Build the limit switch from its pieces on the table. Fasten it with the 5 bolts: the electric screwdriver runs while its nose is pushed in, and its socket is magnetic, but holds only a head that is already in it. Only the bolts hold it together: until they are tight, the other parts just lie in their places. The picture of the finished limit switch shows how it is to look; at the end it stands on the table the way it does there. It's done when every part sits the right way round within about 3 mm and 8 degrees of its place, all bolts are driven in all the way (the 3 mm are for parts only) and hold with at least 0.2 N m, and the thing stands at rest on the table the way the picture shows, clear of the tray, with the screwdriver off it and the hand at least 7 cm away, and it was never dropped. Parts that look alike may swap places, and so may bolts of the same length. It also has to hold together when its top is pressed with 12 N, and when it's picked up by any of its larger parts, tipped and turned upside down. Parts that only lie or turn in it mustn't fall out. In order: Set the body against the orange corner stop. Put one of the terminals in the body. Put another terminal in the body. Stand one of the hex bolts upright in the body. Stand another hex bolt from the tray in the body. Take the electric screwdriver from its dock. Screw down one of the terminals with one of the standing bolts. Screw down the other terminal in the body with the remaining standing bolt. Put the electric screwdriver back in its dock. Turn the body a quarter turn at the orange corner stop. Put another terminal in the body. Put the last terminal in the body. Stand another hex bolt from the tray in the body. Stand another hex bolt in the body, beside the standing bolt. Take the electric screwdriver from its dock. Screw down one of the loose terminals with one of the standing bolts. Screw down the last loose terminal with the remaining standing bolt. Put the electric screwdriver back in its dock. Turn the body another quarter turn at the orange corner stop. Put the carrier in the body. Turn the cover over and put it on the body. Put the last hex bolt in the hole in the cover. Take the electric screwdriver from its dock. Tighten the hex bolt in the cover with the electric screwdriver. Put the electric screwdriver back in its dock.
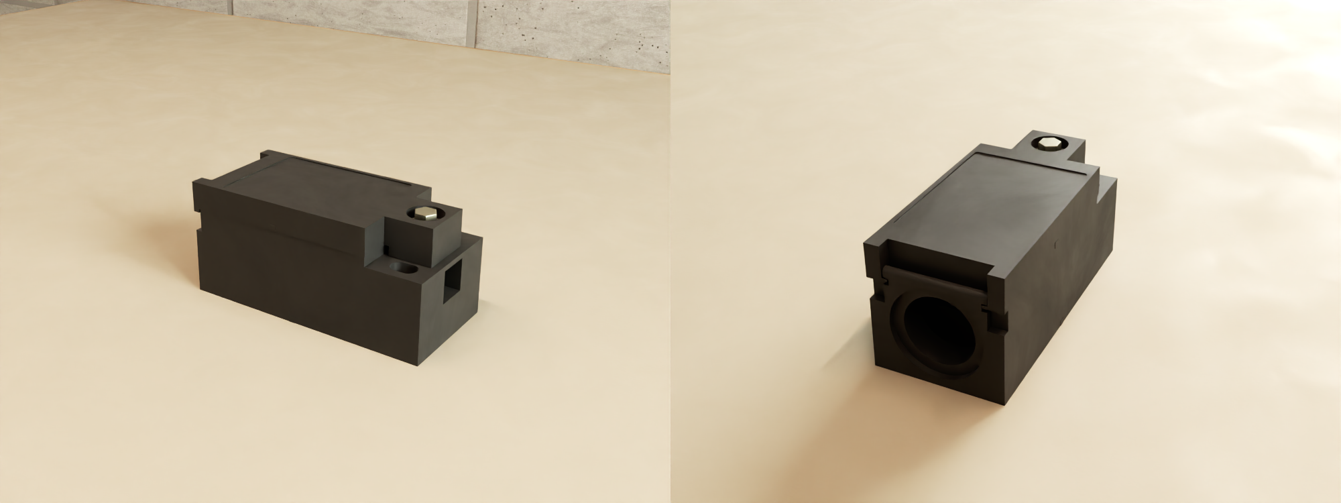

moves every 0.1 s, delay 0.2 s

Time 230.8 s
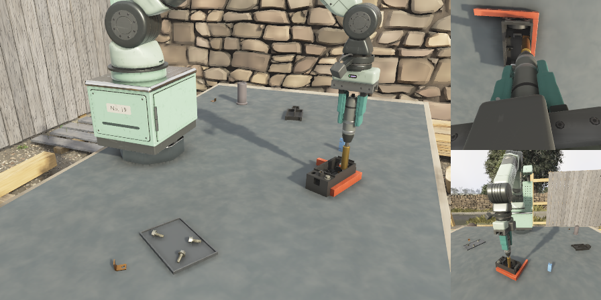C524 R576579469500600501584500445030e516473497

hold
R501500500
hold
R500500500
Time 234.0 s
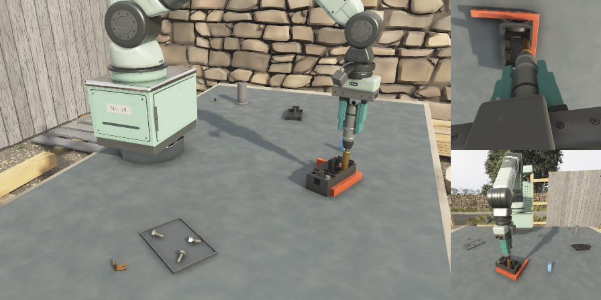C524 R576583468499600502584502446030e518476496

hold
hold
hold
R500509499
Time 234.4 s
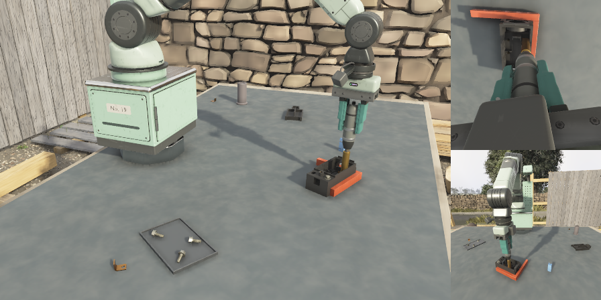C524 R576583468499600502584502446030e518477496

hold
hold
hold
R500509499
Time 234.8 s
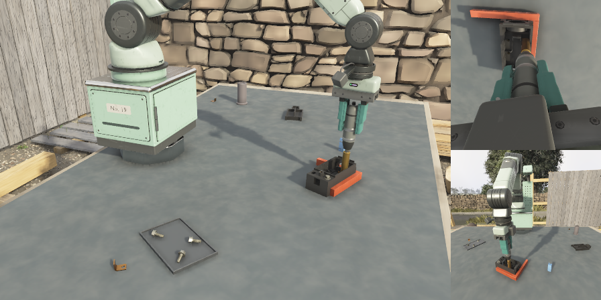C524 R576584468499600502584502446030e518477496

hold
hold
R500509500
hold
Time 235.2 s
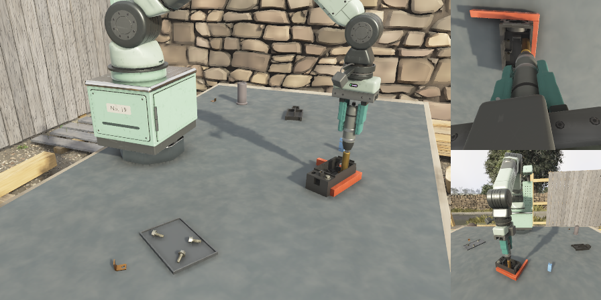C524 R576584468499600502584502446030e518477496

hold
R500509499
hold
hold
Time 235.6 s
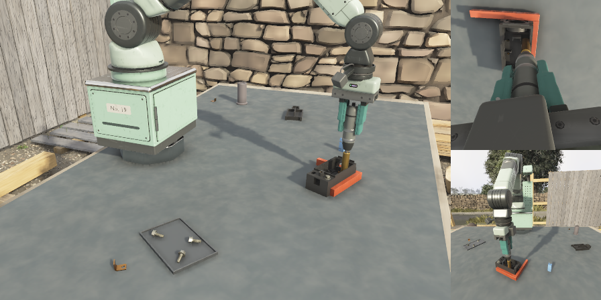C524 R576584468499600502584502446030e518477496

hold
R500509500
hold
hold
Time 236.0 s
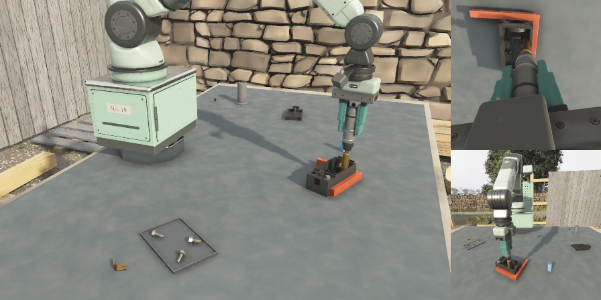C524 R576584468499600502584502446030e518477496

R500509499
hold
hold
hold
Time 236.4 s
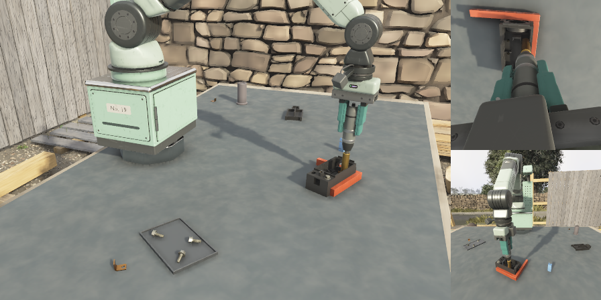C524 R576585468499600502584502446030e518477496

hold
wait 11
Re488502460
hold
R499509498
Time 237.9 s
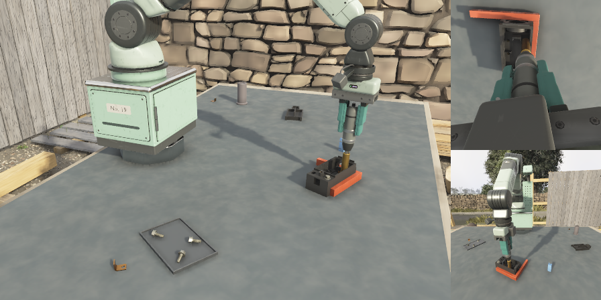C524 R576585468499600501584502446030e518477496

hold
R500509500
hold
hold
hold
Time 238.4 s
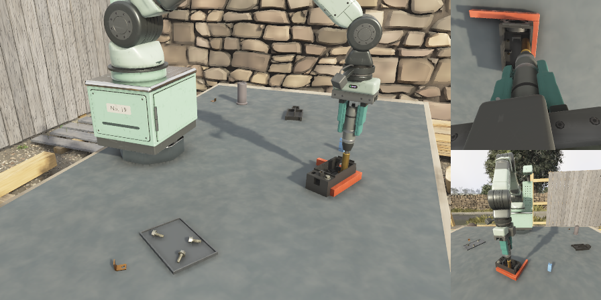C524 R576585468499600502584502445030e515477486

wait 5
R502507500498500498500
R503504500498500497500
R504500499
R504497499
hold
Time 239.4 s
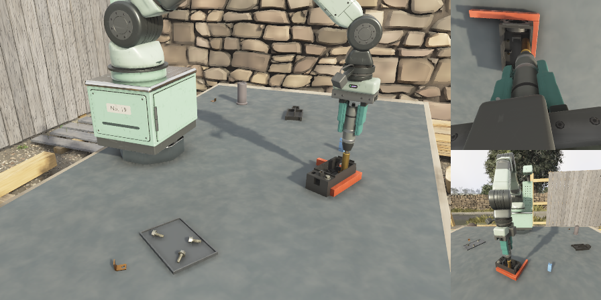C524 R576585468499600501584501445030e515477486

R503500499
hold
hold
hold
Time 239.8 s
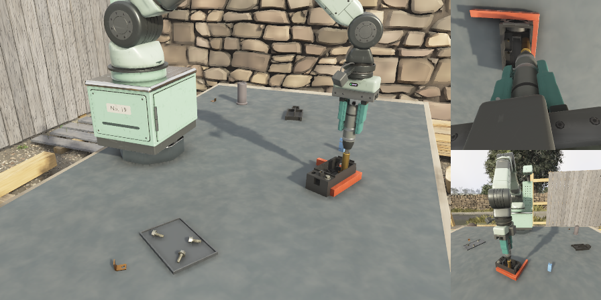C524 R576584468499600501584502445030e514476486

hold
R504500500
R505499500
R505497500
R504495500
R504494500
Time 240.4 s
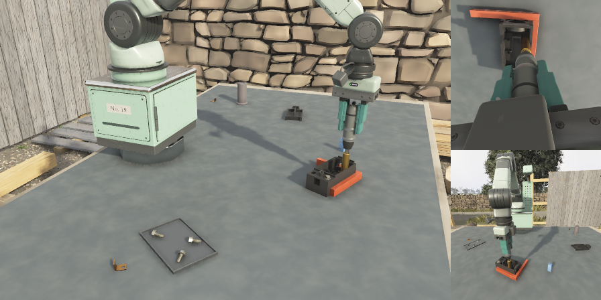C524 R577584469498600501584502445030e515477487

R504492500
R501492500
R497492501
R496495501
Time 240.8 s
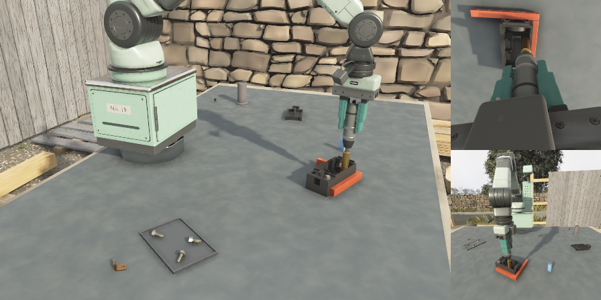C524 R577583469499600501584502445030e514476487

hold
R499499501
hold
hold
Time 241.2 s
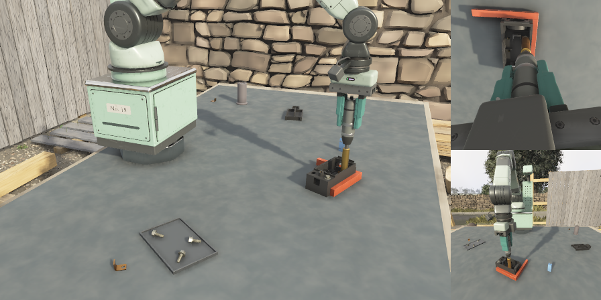C524 R575581469502600500584498445030e512473487

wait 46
R500498500
R500493500
R500486499
R498481496
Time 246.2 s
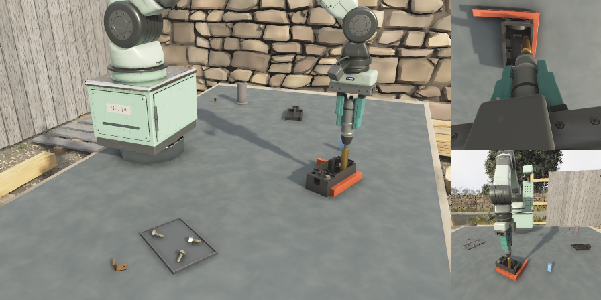C524 R575580469502600500584499445030e512473487

R493479492
R483481483500500501500
R476486476
R475495475500500502500
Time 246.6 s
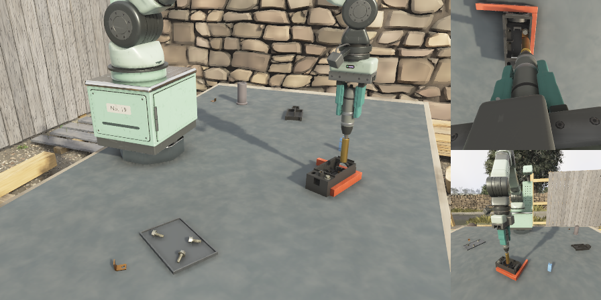C524 R573572467502600500584498446030e509468487

R481504481
R489510489
R497511496
R500507500
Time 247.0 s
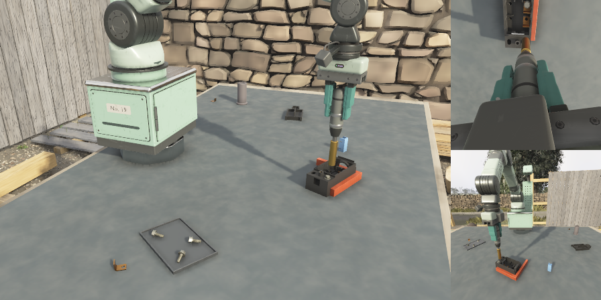C524 R564572458500600500584500446030e503465483

hold
hold
hold
hold
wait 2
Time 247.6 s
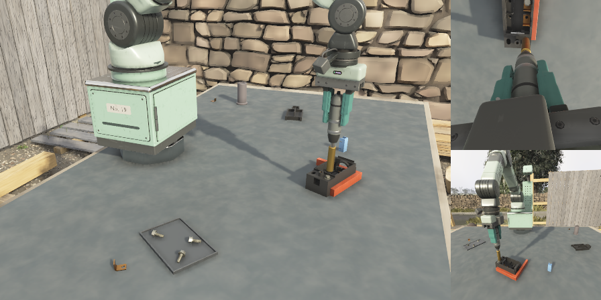C524 R564574457500600500584500446030e504466482

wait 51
R499499499
R497500496
R496502495
R497504496
R498505498
R499505499
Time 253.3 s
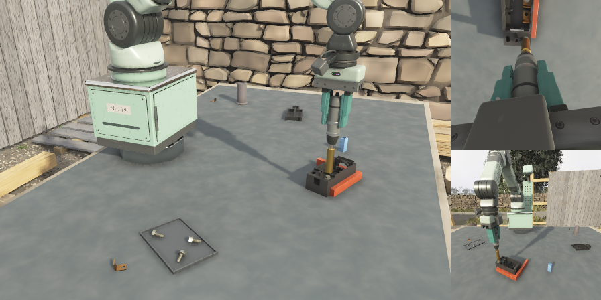C524 R562575456500600500584500445030e504466481

R500505500
R500504500
R500504500
R500504500
